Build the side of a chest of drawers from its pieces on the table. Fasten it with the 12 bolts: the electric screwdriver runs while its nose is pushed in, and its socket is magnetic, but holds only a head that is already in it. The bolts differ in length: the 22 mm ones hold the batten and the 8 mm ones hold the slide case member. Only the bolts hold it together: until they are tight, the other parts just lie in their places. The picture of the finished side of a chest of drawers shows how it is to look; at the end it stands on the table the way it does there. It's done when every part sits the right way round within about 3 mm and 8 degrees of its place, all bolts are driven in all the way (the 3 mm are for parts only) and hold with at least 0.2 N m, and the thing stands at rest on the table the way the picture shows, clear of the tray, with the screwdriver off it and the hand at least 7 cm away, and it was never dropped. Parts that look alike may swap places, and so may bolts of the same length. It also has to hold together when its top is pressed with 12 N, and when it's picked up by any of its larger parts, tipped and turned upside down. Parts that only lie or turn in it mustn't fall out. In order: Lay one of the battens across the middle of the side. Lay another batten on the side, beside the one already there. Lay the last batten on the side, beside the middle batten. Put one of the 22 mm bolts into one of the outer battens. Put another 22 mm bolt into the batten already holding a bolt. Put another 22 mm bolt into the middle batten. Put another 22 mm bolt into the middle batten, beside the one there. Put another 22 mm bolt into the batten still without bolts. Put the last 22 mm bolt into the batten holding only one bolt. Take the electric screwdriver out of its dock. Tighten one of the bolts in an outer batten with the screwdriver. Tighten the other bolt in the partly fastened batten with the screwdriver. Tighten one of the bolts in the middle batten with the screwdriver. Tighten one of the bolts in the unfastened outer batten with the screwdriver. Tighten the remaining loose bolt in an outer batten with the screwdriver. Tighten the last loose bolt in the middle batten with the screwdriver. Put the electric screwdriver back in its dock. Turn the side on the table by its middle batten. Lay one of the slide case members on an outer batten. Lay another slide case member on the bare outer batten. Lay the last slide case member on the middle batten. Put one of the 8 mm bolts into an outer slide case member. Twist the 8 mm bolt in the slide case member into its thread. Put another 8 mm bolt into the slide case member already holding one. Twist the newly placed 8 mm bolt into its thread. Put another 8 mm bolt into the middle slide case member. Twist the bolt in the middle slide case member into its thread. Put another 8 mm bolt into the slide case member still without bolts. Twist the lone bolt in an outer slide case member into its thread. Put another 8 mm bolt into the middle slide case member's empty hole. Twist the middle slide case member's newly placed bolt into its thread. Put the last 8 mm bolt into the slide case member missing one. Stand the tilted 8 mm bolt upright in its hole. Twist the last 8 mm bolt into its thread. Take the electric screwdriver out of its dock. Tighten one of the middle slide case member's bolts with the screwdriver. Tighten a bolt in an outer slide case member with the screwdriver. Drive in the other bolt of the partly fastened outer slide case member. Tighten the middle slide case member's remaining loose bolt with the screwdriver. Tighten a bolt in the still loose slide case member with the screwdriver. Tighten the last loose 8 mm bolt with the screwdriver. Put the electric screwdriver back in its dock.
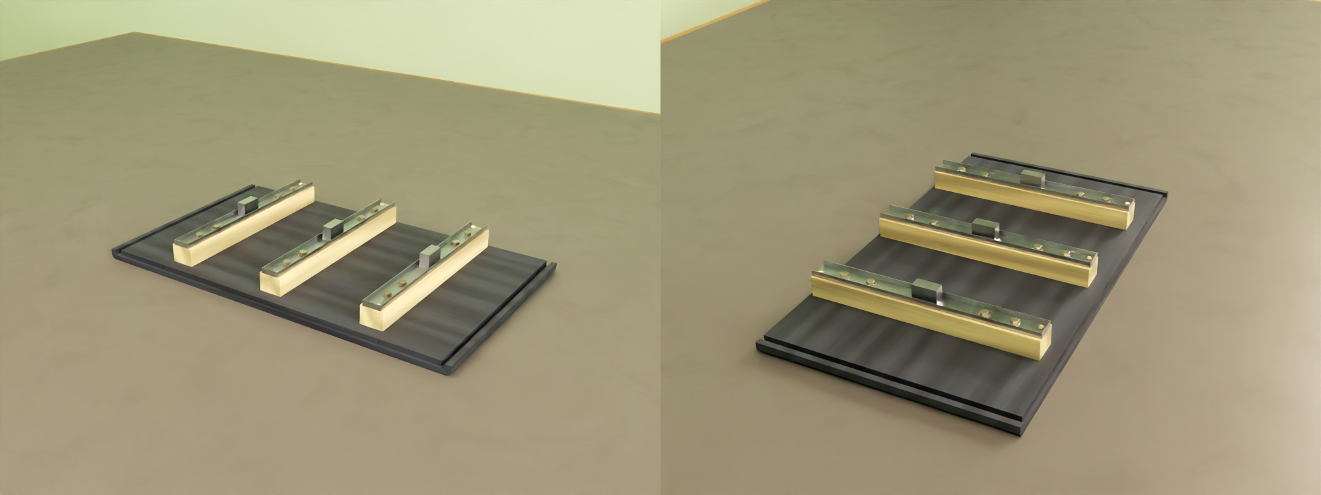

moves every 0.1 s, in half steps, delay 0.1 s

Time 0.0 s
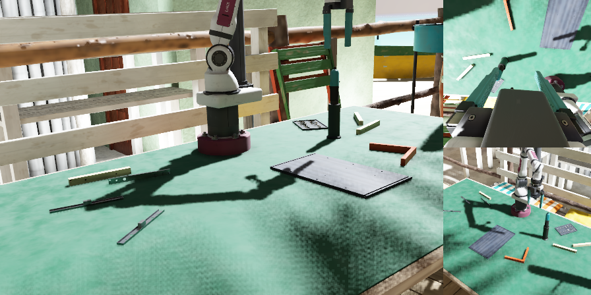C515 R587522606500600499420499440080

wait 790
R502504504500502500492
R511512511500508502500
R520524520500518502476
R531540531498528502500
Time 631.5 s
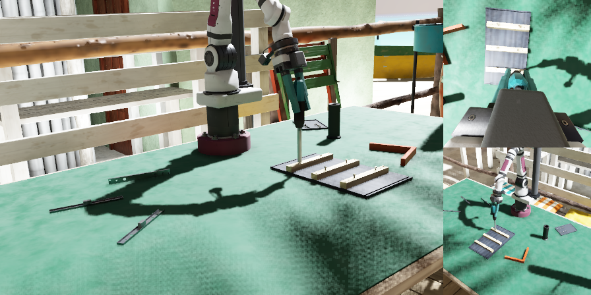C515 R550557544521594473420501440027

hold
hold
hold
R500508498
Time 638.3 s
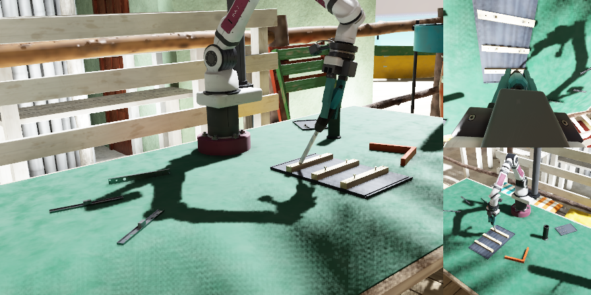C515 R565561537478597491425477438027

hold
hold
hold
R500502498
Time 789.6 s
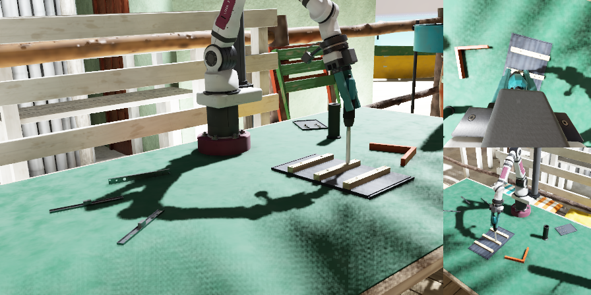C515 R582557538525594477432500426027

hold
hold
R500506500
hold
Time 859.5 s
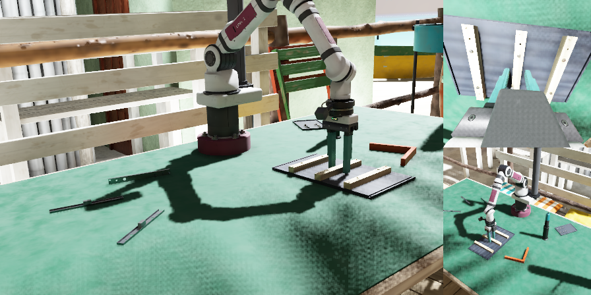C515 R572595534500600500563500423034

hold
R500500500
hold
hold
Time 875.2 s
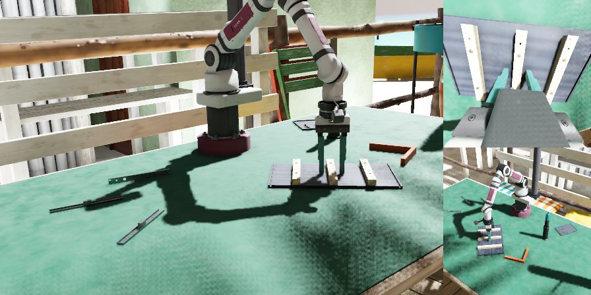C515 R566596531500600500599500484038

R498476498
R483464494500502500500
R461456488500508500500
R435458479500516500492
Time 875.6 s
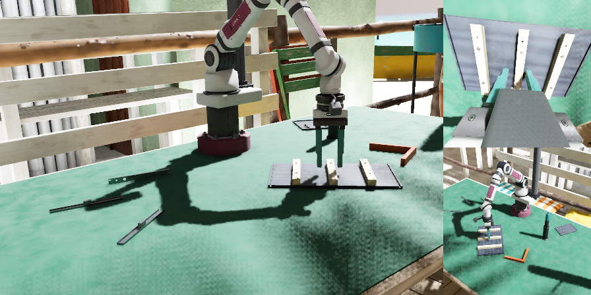C515 R565591530500600500599500484038

R414472471500522502500
R400482470500524502490
R395486475500524502500
R391486479500524502500
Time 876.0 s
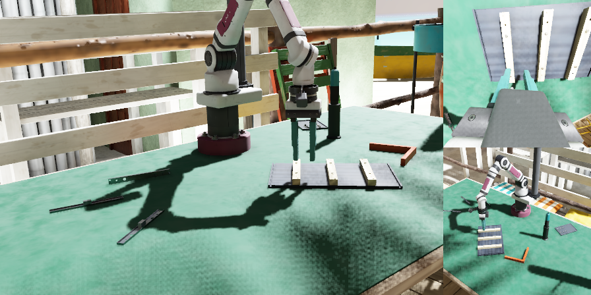C515 R545584525501600500595499468028

R392488483500524502500
R390490490500524502500
R389494496500524504500
R387496500500524504500
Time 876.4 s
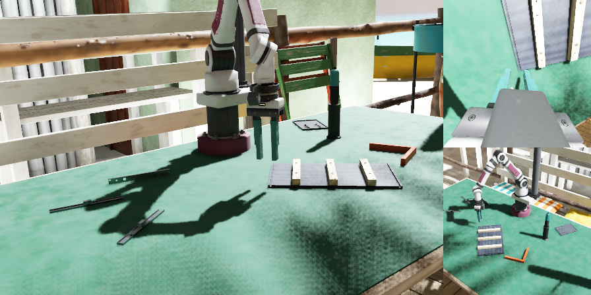C515 R522581522502600500588498452028

R388498504500524504500
R388498508500524504500
R389500512500524502500
R391502516500526502500
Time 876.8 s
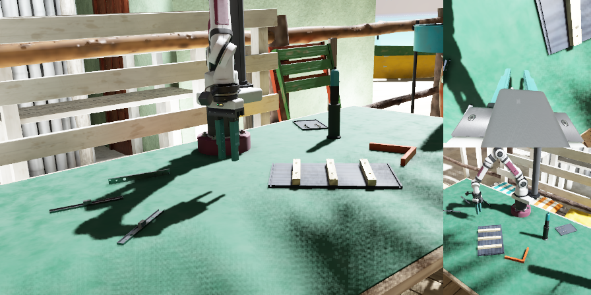C515 R502581523501600500579499439028

R394506521500526504500
R394508527500526504500
R395510529500526504500
R395512535500526504500
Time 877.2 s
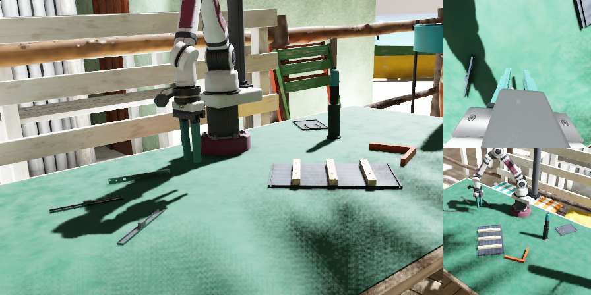C515 R476582528502600499565498424028

R400514539502526504500
R402516545502526504500
R405518550500526504500
R413520550500524502500
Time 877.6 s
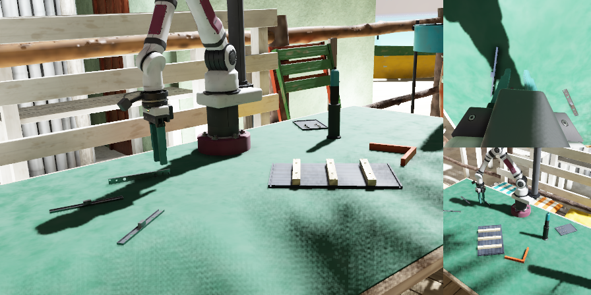C515 R456585537501600500549499413028

R426520542502520502500
R449522532502514504500
R476526517
R493522507
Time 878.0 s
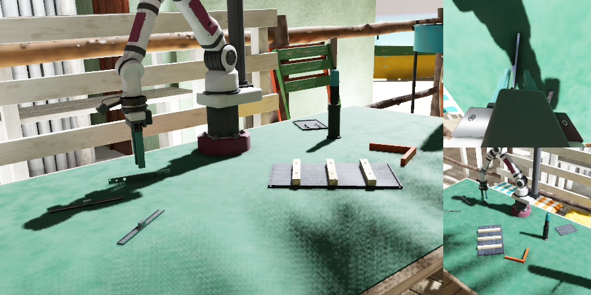C515 R443589544501600499538499408028

hold
hold
hold
R500502500
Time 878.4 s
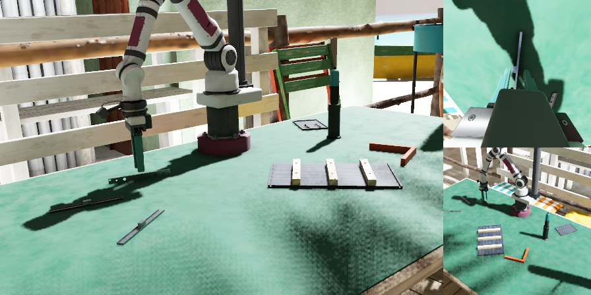C515 R442592545500600500538500407028

hold
hold
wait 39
R500508500
R500518498
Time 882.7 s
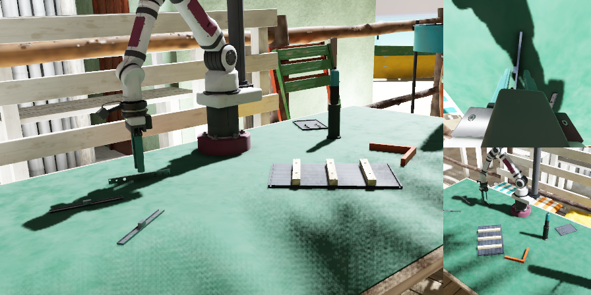C515 R442592545500600500538500407028

R498522498
R498520500
R502510496
R505498489
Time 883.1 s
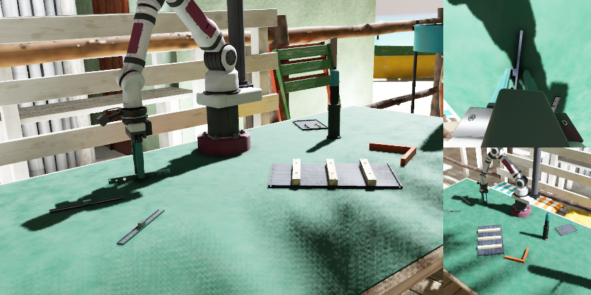C515 R442596545500600500538500407028

R507494487
R504492485
hold
R502498496
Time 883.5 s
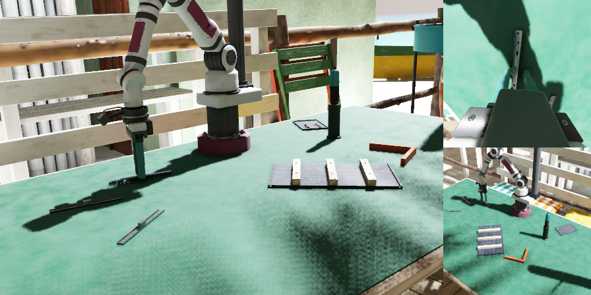C515 R443595542500600500538500407028

hold
R500500500
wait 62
R500502500500500500496
R498510502
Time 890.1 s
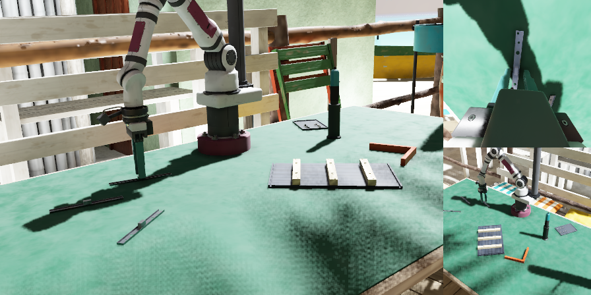C515 R443595542500600500538500407028

R498512504500500500472
hold
R500502500
hold
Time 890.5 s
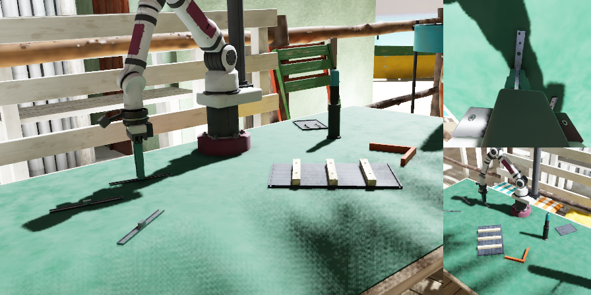C515 R443597542500600500537500407007

hold
hold
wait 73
R500498500
R500486500
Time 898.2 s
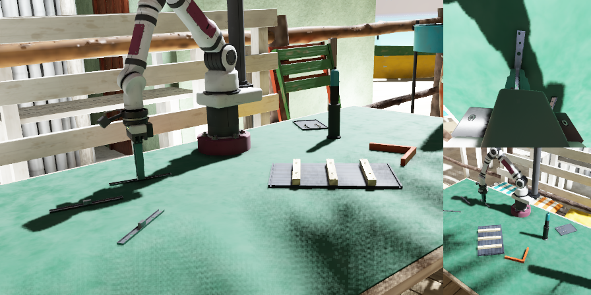C515 R443597542500600500538500407007

R502470500
R519452492500494500500
R540438480500486500500
R565448471502480498500
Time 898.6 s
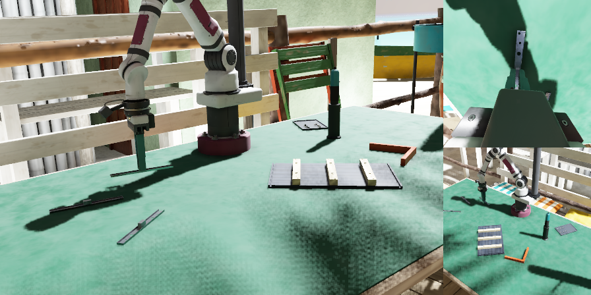C515 R444591542499600499539500408007

R587464465502474498500
R601476463500470498500
R607480466500468496500
R607484470500468496500
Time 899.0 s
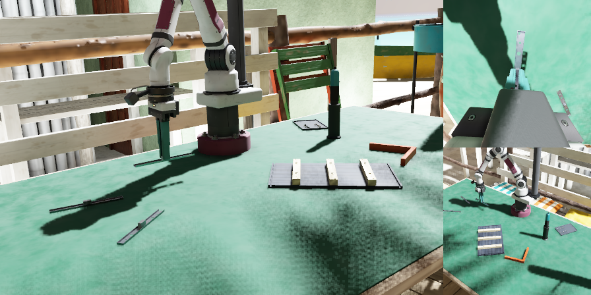C515 R461582535498600500555501416007

R608484474500468496500
R611488480500470496500
R613492484500470496500
R613496488500468496500
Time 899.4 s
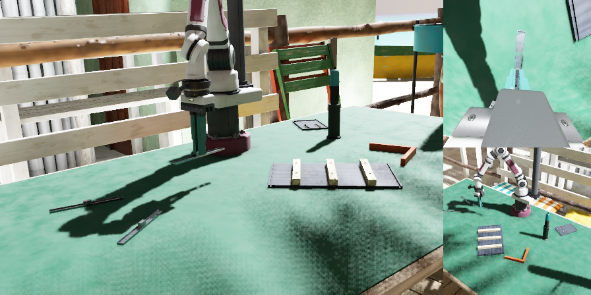C515 R484578529498600500573501431007

R614498492500468496500
R614504498502468496500
R613508506502468496500
R612510512500470496500
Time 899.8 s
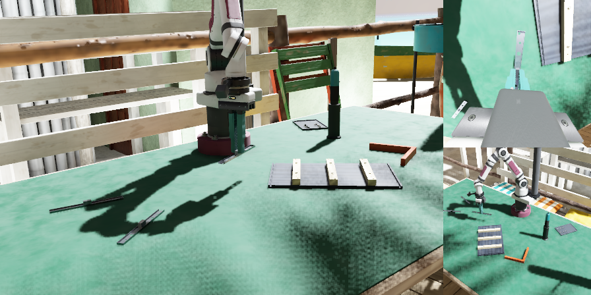C515 R511578527499600500588501453007

R611512518500470496500
R609514523500468498500
R603516525500470498500
R585526523502476496500
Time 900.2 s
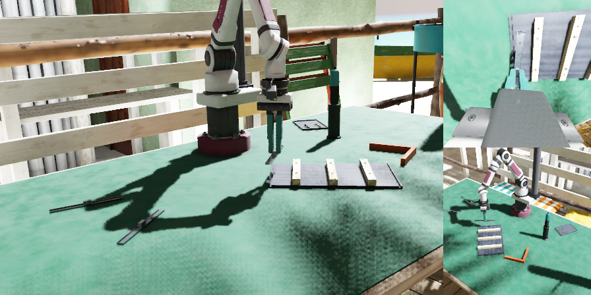C515 R533581531498600499596502474007

R560534520502482496500
R533538511
R513536505500496498500
R502524500
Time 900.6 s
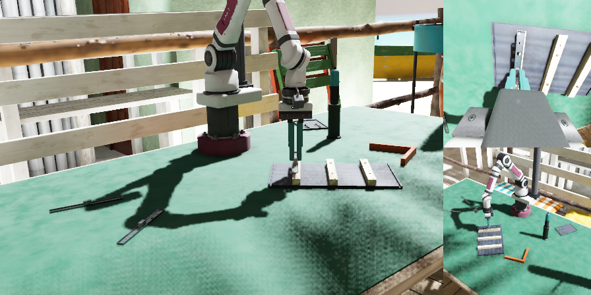C515 R544588534500600500599500484007

hold
hold
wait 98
R502502502
R502504502
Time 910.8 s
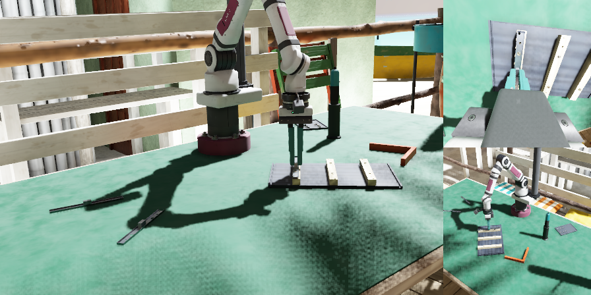C515 R544590534500600500599500485007

R502504502
hold
hold
hold
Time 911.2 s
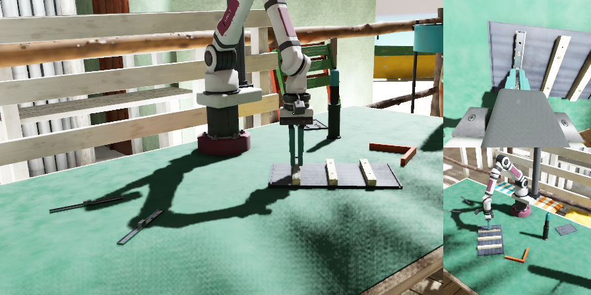C515 R545590534500600500599500485007

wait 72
R500502500
R498504500502502500500
R498504500
hold
hold
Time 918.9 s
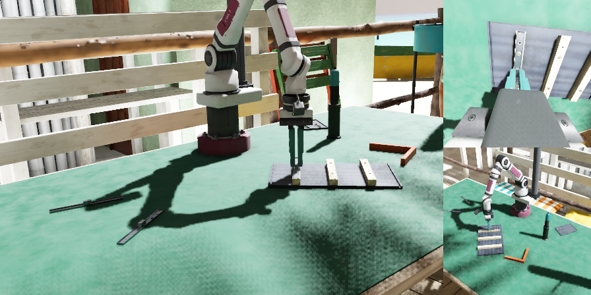C515 R545591534500600500599500484007

hold
hold
hold
hold
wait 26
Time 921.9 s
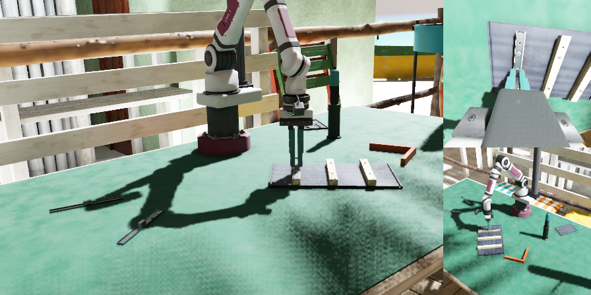C515 R545591534500600500599500484007

hold
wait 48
R500502500500500500515
hold
hold
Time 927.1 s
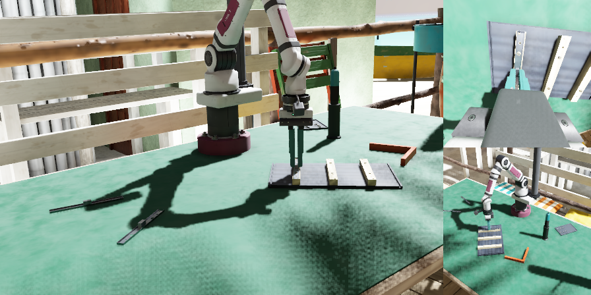C515 R545591534500600500599500484007

R500500500
hold
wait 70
R500494500
R496478500500502500500
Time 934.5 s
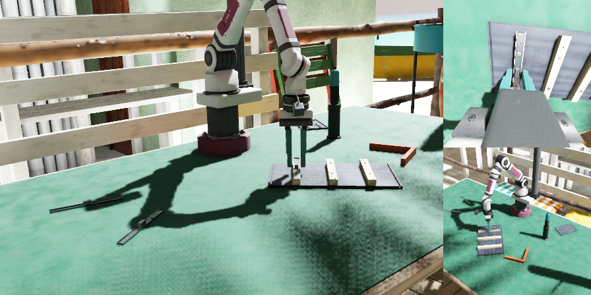C515 R545591535500600501599500484022

R487466491500514500504
R465462474500540500500
R445466456500566502500
R430474445500586502500
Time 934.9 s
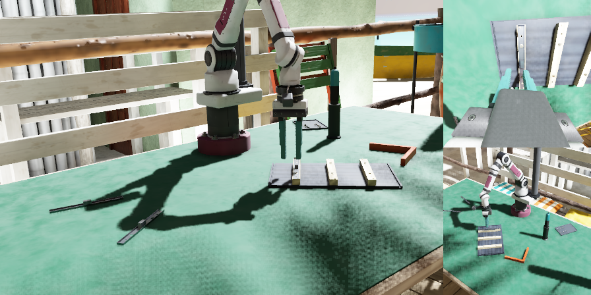C515 R541585532501600500596499471026

R419482438500598502500
R411486435500602502500
R408490433498602502500
R410494431496602502503
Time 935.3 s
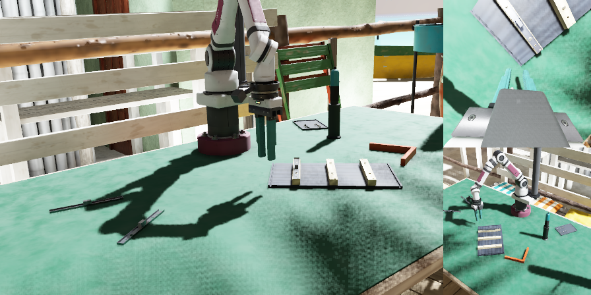C515 R522580518501600501547500412026

R410498429496602502500
R408498429496600500500
R406500432496598500495
R408504433496596500500
